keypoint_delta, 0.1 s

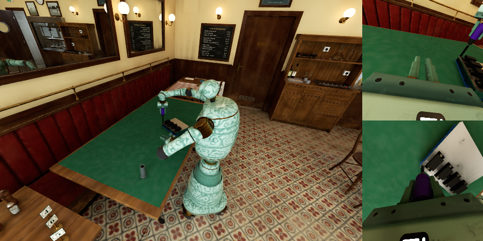R -170 809 1496, 0 100 0, 99 0 14, 37. L -139 873 1129, -79 15 60, 60 0 80, 15. Base. Camera 996, 2 52 86, 100 -4 0

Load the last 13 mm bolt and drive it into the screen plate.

R500503500510501501491501499 L500500500 B500500500
